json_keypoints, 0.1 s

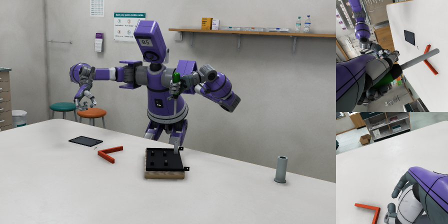R 646 -126 952, 17 70 -69, 82 -49 -30, 5, tips 17 32 106, 18 61 107, 7 43 74, -10 40 66. L 571 251 1053, 91 -20 -37, 25 96 8, 0, tips 66 -95 79, 21 -31 72, 5 -28 60, -10 -25 54. Base. Camera 2004 725 1324, -92 -31 -23, -33 94 4
{"right": {"points": [625.0, -211.0, 1034.5, 635.3, -120.4, 955.5, 655.8, -132.6, 948.1], "thumb": [17.4, 32.4, 106.4], "index": [18.0, 61.3, 107.4], "middle": [6.6, 43.4, 74.2], "ring": [-10.0, 40.3, 66.0]}, "left": {"points": [462.2, 275.4, 1096.7, 573.7, 260.5, 1053.6, 568.7, 241.2, 1051.9], "thumb": [65.6, -95.2, 78.8], "index": [21.1, -30.7, 72.4], "middle": [4.9, -27.8, 60.4], "ring": [-10.4, -25.2, 54.5]}, "base": [0.0, 0.0, 0.000]}

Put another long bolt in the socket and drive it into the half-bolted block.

{"right": {"points": [625.2, -211.5, 1034.1, 635.5, -120.8, 955.2, 656.1, -133.1, 947.8], "thumb": [17.5, 32.5, 106.7], "index": [18.0, 60.7, 107.3], "middle": [6.5, 43.4, 74.2], "ring": [-10.0, 40.3, 65.8]}, "left": {"points": [456.0, 283.6, 1094.0, 568.4, 267.0, 1054.0, 563.1, 247.9, 1052.0], "thumb": [64.7, -95.5, 79.8], "index": [21.7, -31.1, 66.1], "middle": [5.1, -31.6, 58.7], "ring": [-11.4, -28.9, 50.5]}, "base": [0.0, -0.1, 0.000]}
